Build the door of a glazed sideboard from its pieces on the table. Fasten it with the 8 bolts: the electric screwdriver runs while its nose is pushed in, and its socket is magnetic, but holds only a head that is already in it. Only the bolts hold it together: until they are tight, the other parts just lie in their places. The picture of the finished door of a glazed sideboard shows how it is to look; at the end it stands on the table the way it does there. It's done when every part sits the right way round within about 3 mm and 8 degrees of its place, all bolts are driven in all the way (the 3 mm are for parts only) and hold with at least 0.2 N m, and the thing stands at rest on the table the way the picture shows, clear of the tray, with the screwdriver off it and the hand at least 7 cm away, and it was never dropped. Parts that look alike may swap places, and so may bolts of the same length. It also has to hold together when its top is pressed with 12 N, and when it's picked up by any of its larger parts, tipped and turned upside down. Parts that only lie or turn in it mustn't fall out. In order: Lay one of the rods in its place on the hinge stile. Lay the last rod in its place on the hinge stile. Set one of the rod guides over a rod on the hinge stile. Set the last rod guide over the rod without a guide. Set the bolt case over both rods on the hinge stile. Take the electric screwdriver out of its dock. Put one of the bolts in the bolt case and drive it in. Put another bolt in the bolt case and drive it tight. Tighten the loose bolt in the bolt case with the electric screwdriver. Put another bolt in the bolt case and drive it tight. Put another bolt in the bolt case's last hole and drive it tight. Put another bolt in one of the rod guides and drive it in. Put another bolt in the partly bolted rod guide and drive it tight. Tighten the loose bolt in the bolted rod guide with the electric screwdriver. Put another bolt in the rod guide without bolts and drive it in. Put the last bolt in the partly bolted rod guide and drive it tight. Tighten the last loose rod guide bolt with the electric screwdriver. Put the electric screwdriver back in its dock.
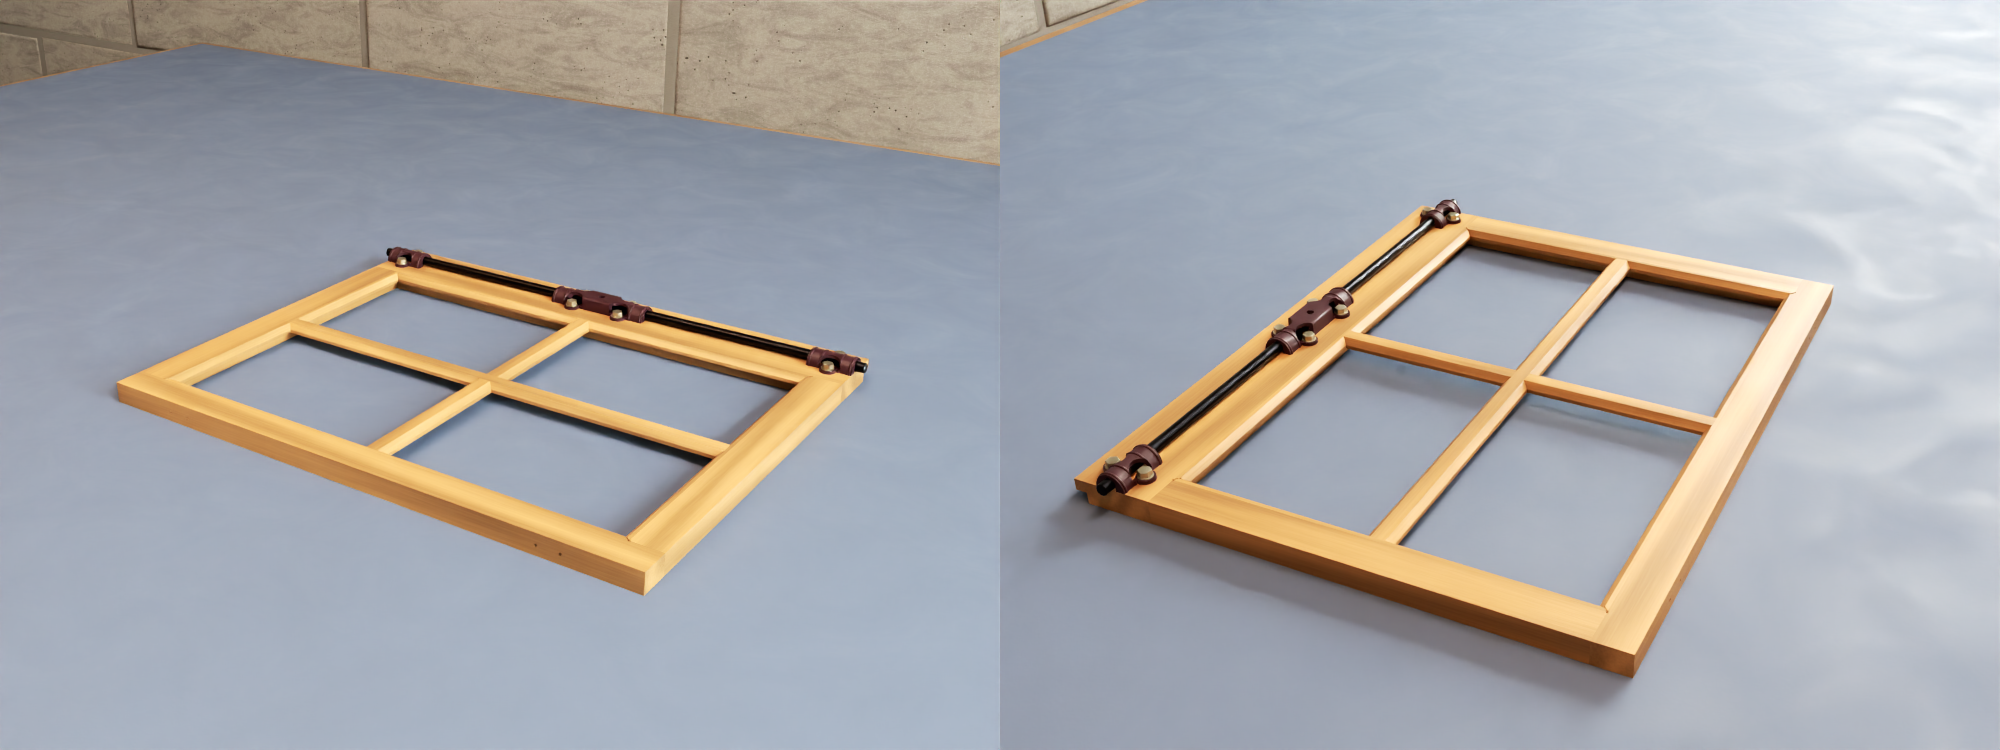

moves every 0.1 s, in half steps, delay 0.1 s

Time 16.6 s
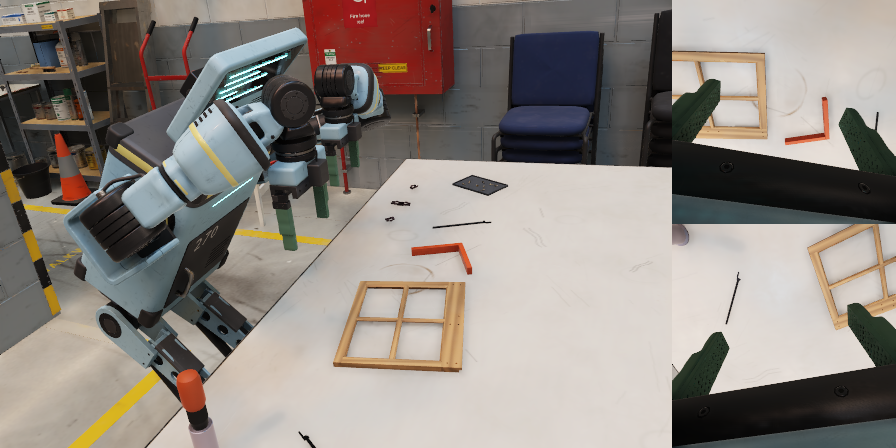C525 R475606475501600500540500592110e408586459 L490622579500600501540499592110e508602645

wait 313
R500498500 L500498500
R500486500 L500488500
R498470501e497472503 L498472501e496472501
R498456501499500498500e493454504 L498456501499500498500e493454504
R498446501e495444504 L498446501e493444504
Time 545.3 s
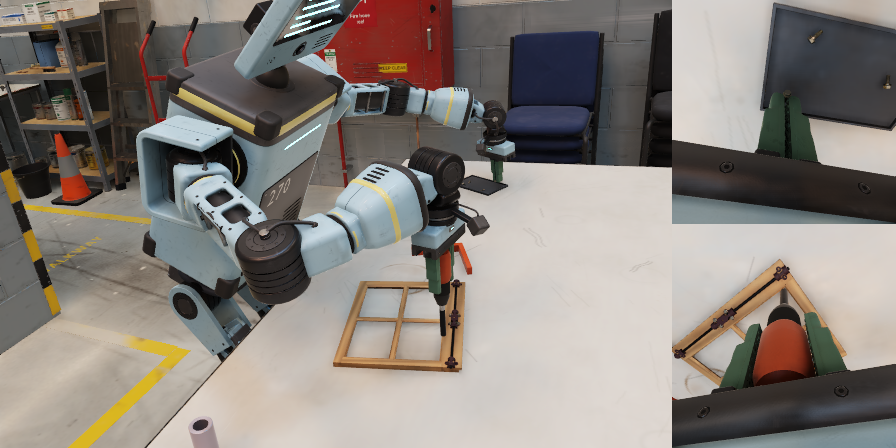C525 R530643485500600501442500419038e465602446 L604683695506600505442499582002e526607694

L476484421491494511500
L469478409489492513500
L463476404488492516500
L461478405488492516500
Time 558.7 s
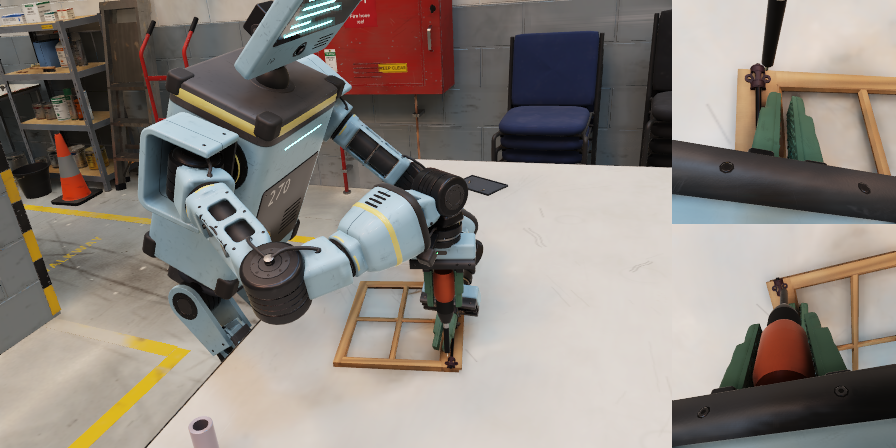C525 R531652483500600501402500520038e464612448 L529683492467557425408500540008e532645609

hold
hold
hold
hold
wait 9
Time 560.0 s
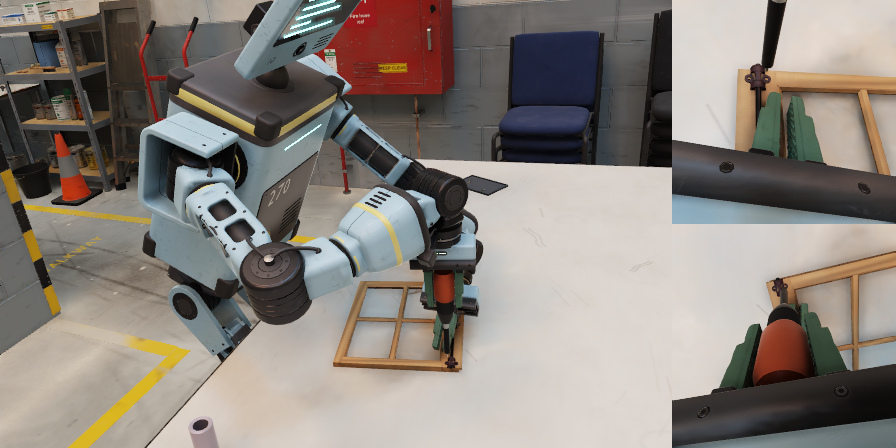C525 R531652484500600501402500520038e464612448 L529683492467557425408500540008e532645609

hold
hold
hold
hold
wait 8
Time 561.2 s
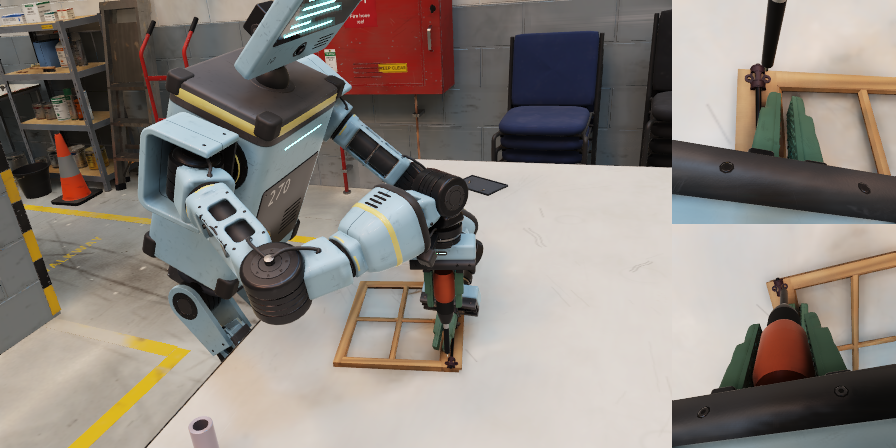C525 R531652484500600501402500520038e464612448 L529683492467557425408500540008e532645609

hold
hold
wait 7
R498502501
R498506501
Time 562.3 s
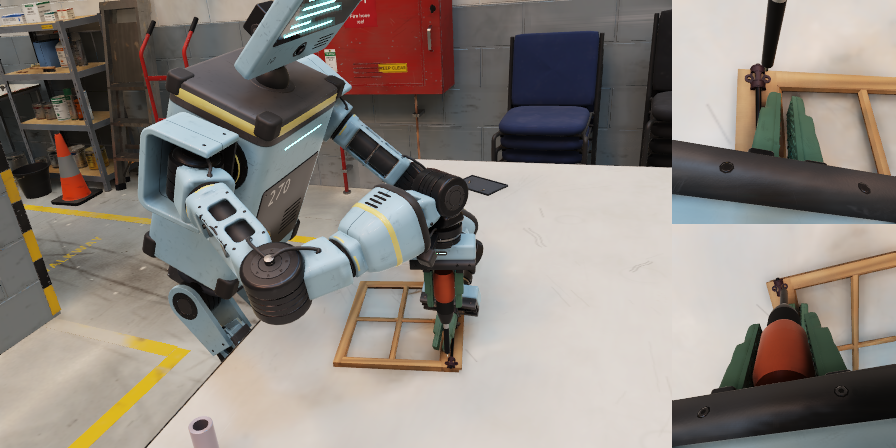C525 R531652484500600501402500520038e464612448 L529683492467557425408500540008e532645609

R498506501
R498506499
R498506499
R500506500
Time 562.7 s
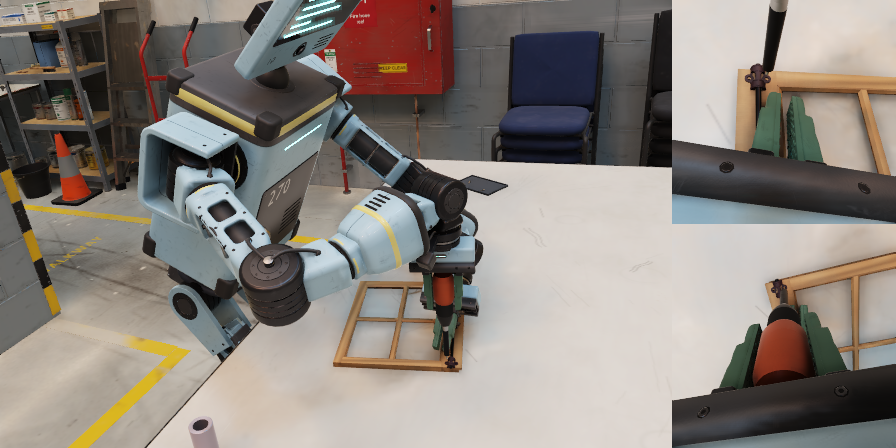C525 R530654483500600501402500520038e463613447 L529683492467557425408500540008e532645609

R501504502
R499504502
R498502501
R498502501
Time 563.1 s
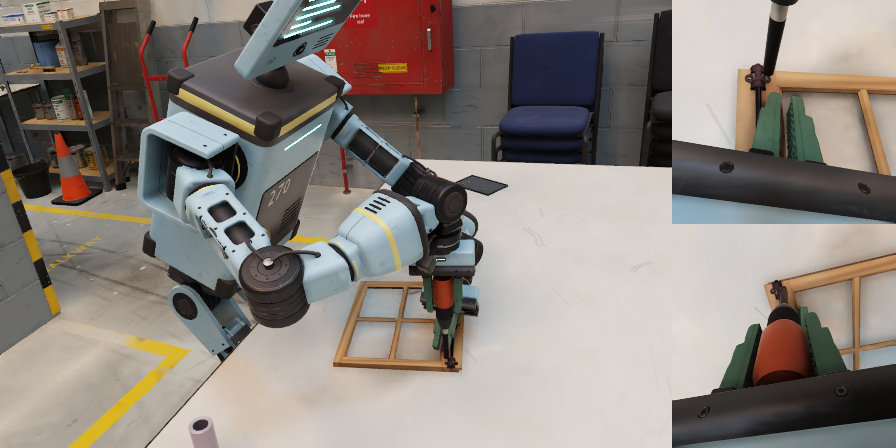C525 R530656484500600501402500520038e463614447 L529683492467557425408500540008e532645609

R500502500
R500502500
R500498500
hold
hold
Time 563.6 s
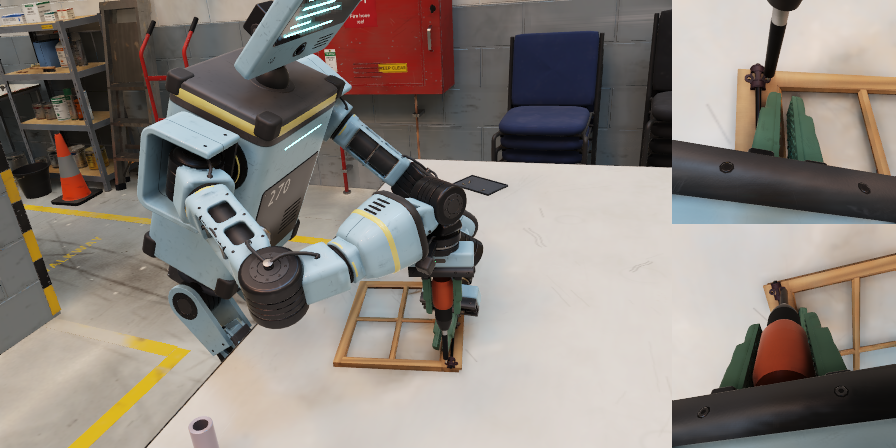C525 R530656484500600501402500520038e463614447 L529683492467557425408500540008e532645609

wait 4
L500504500
L500508500
L499510502
L499512502
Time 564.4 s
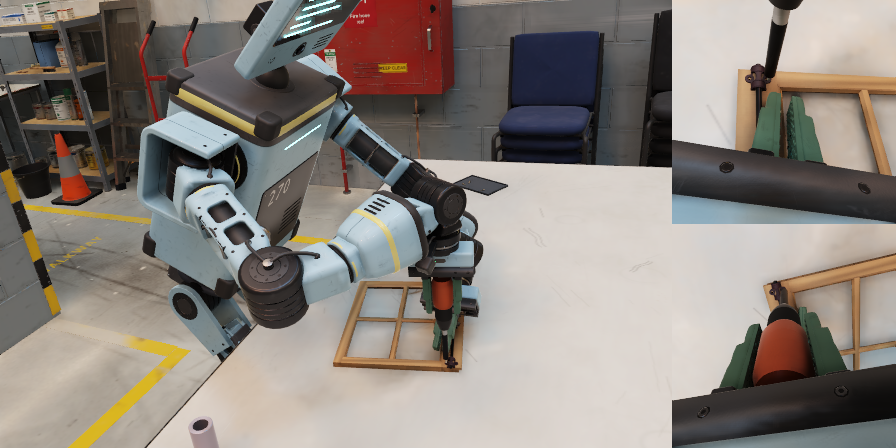C525 R530656484500600501402500520038e463614447 L529684492467556424408500540008e532645609

hold
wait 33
R502498499
R504496499
hold
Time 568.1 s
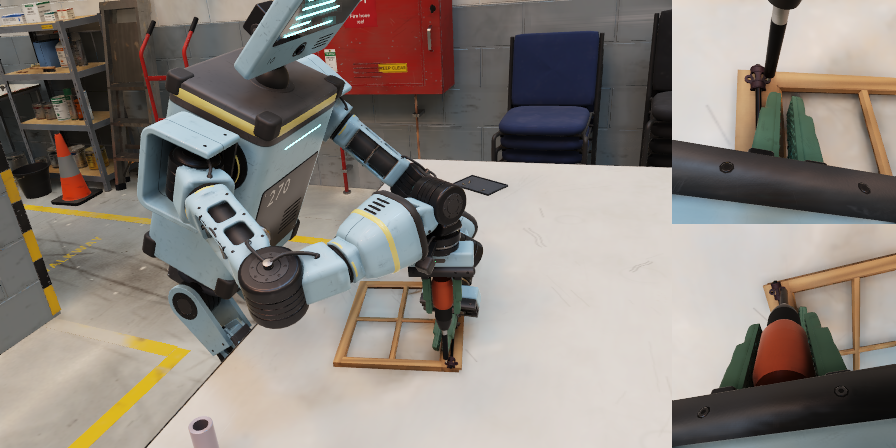C525 R530656484500600501402500520038e463614448 L529684492467556424408500540008e532645609

hold
R500500500
R501502502
R501504502
R500504500
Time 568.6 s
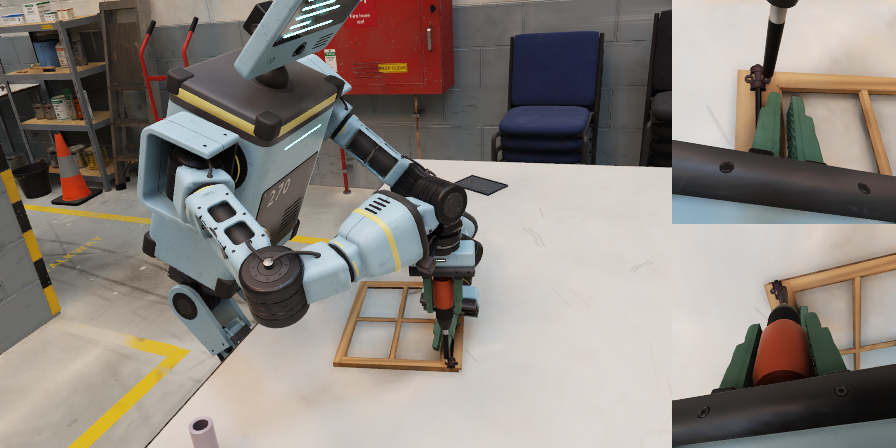C525 R530656484500600501402500520038e463614448 L529684492467556424408500540008e532645609

R500498500 L500500500500500500500
hold
hold
hold
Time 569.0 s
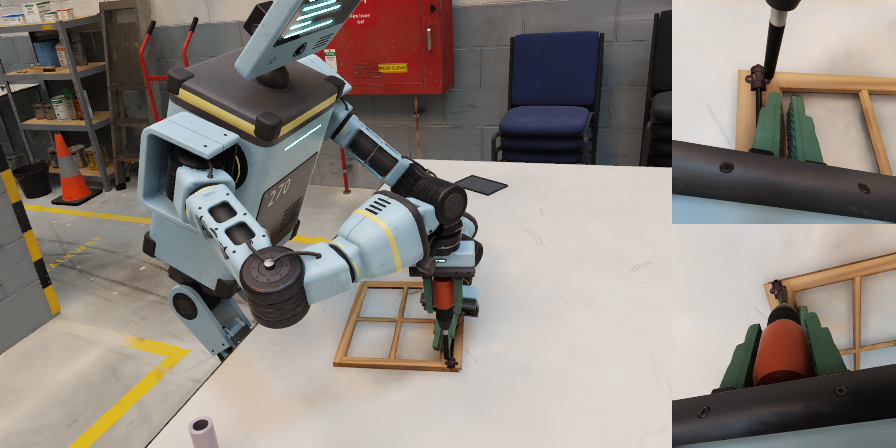C525 R530656484500600501402500520038e463614448 L529684492467556424408500540008e532645609

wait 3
L500502500
L498508501502500499500
L498512501
hold
L499512502504500501500
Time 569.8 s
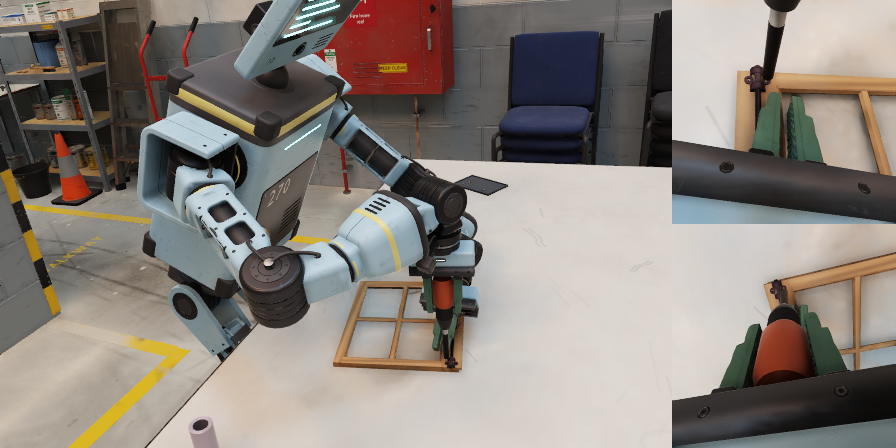C525 R530656484500600501402500520038e463614448 L529684491467556424408501540008e532645608

hold
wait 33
R501498498
R501496498
hold
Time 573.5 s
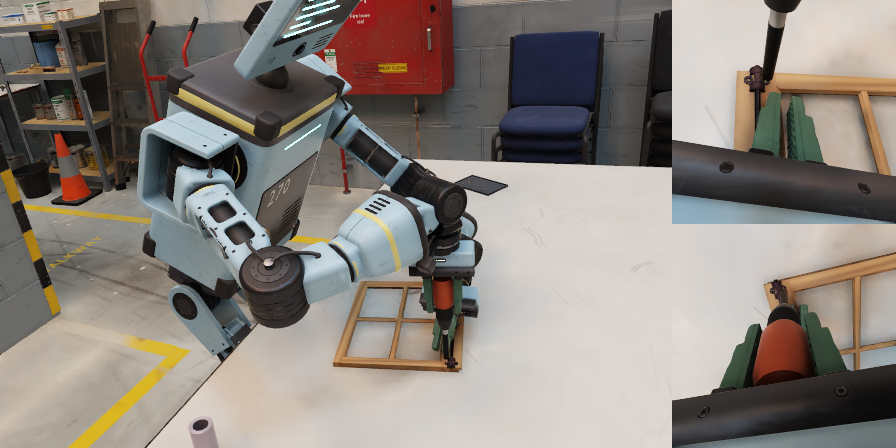C525 R530656484500600501402500520038e463614448 L528684491467556424408500540008e532645608

hold
R499500498
R499502498
R500504500
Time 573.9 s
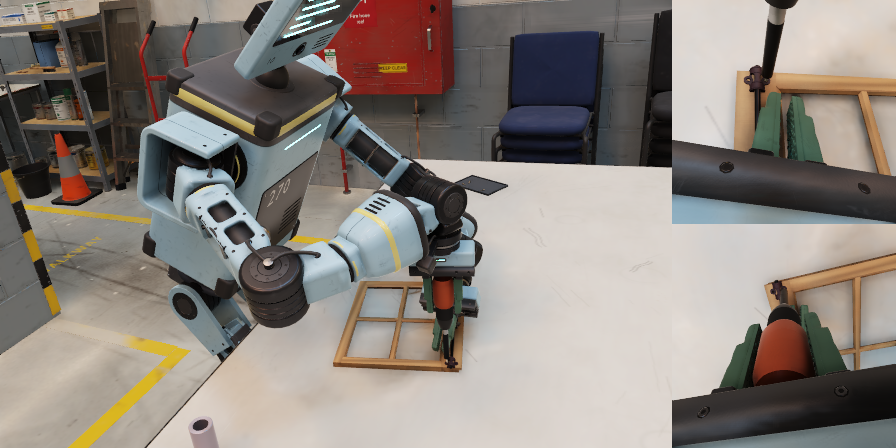C525 R530656484500600501402500520038e463614448 L528684491467556424408500540008e532645608

hold
R502502501
R502502499
R500504500
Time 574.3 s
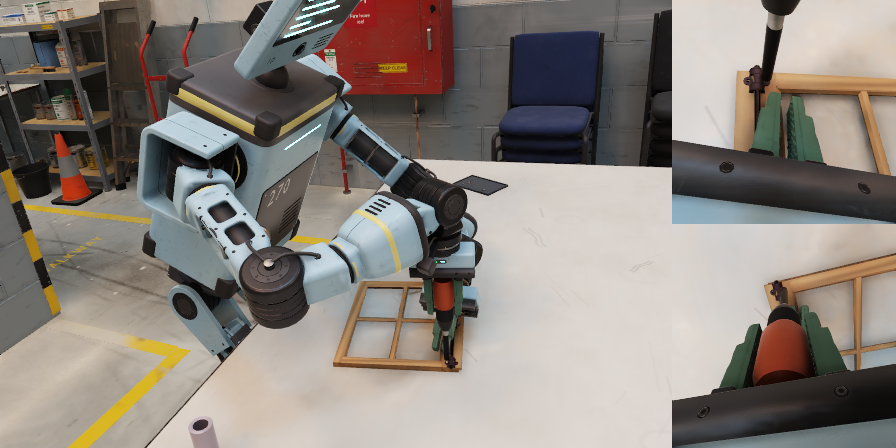C525 R531657484500600501402500520038e463614448 L528684491467556424408500540008e532645608

hold
R499502498
R501502498
R500498500 L500500500500500500500
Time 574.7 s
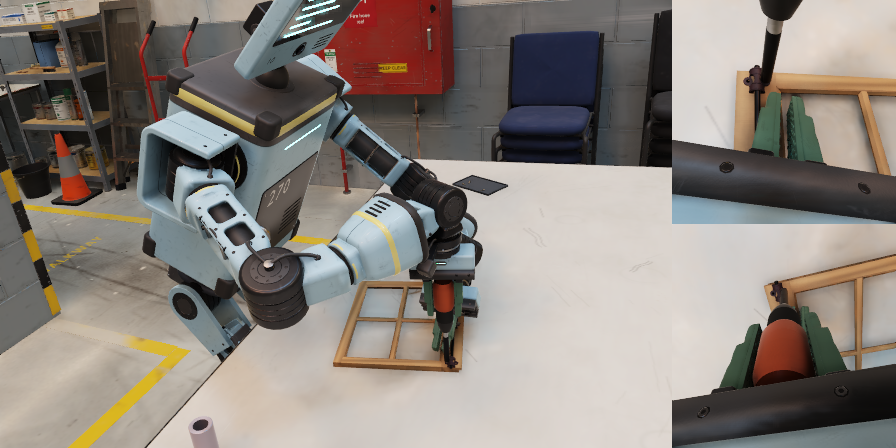C525 R531657484500600501402500520038e463615448 L528684491467556424408500540008e532645608

R500498500
hold
hold
hold
hold
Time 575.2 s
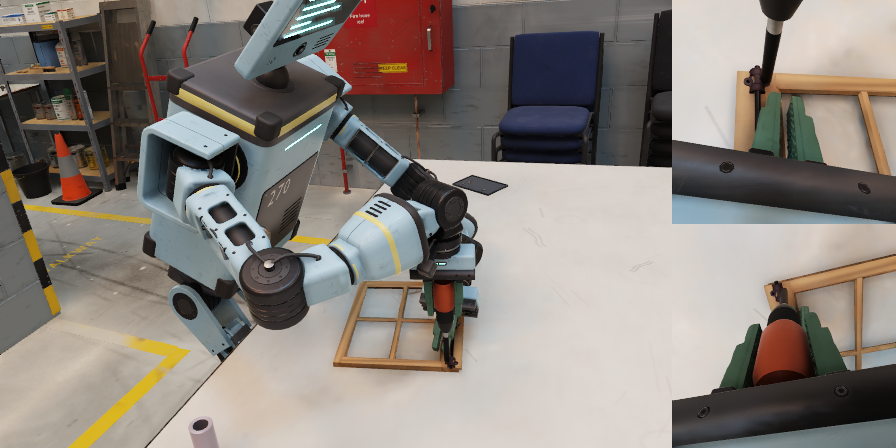C525 R531657484500600501402500520038e463615448 L528684491467556424408500540008e532645608

hold
hold
L500506500
L501512502502500499500
L499514504
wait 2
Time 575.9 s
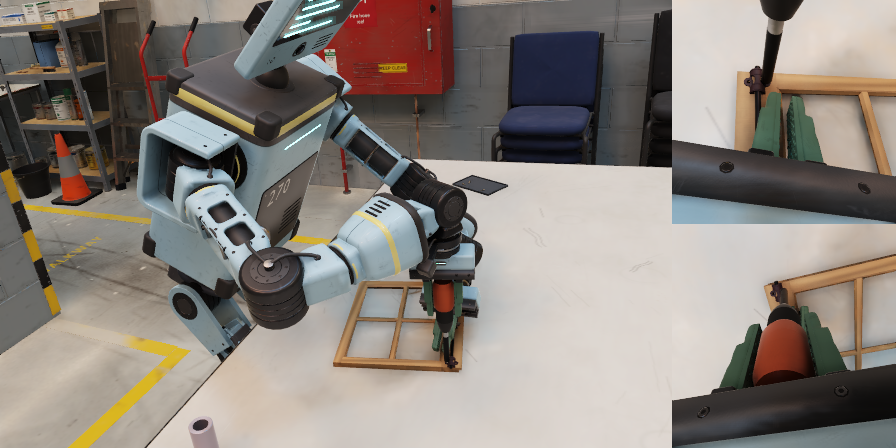C525 R530657484500600501402500520038e463615448 L528684491467556424408500540008e532645608

hold
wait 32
R501502498
R501506498
R499508498
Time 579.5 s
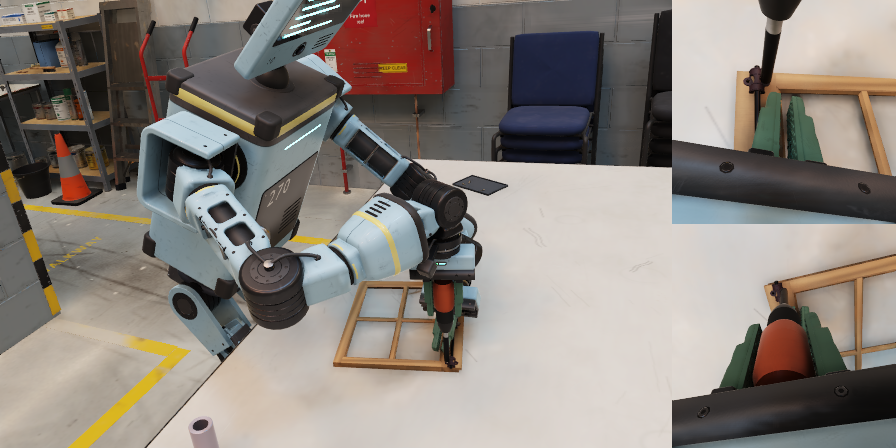C525 R531657484500600501402500520038e463615448 L528684491467556424408500540008e532645608

R500508500
hold
R502508499
hold
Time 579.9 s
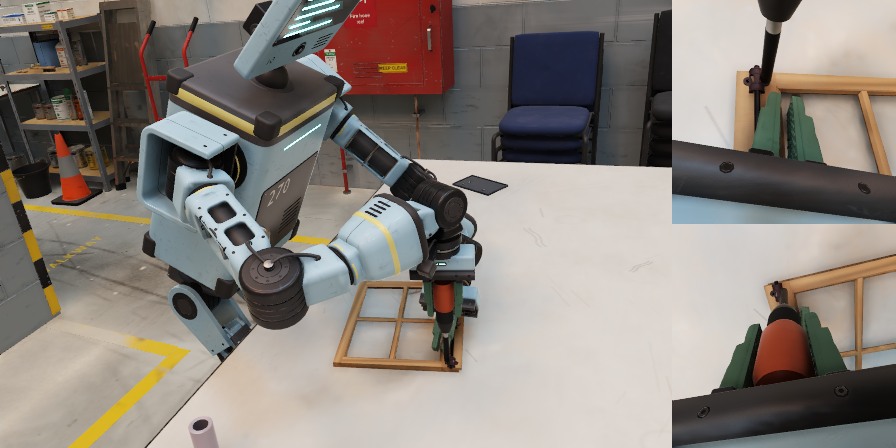C525 R531658484500600501402500520038e463615448 L528684491467556424408501540008e532645608

hold
hold
R499508498
hold
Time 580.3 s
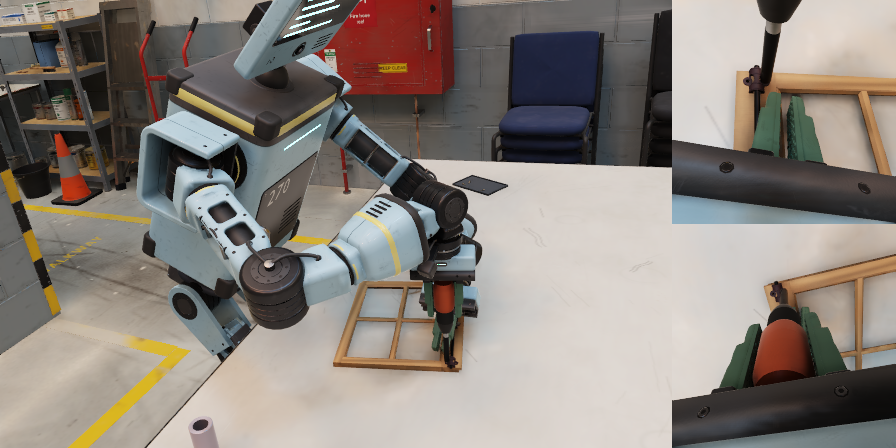C525 R531658484500600501402500520038e463615448 L528684491467556424408500540008e532645608

hold
hold
hold
hold
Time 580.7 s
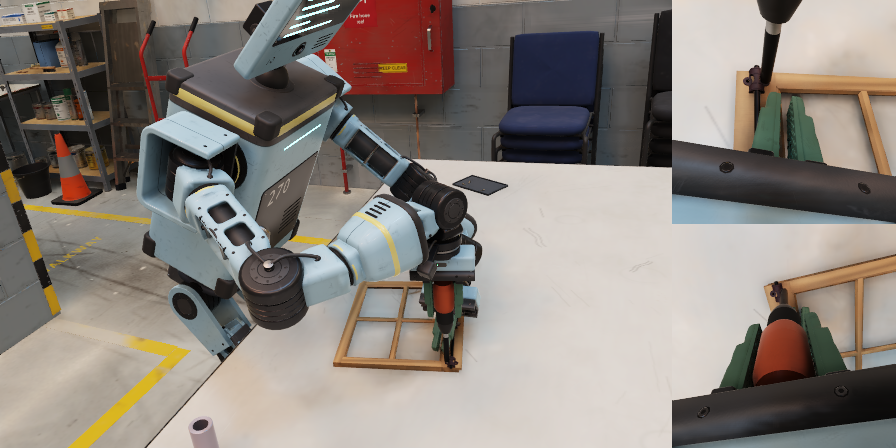C525 R531658484500600501402500520038e463615448 L528684491467556424408500540008e532645608

hold
hold
R500508500
hold
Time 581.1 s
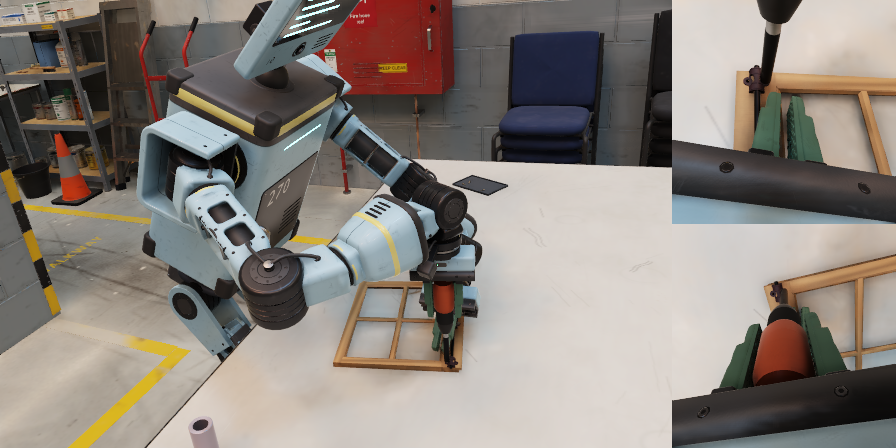C525 R531658484500600501402500520038e463615448 L528684491467556424408500540008e532645608

hold
R501508498
hold
hold
